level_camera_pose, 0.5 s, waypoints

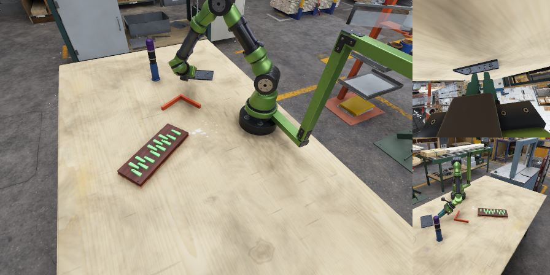R -74 607 1036, 20 66 72, -96 0 27, 13. Camera 1430, 1 72 70, 100 -1 0
R481652509520566572404500527013

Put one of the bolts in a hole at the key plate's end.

R490661530535558574410501543013
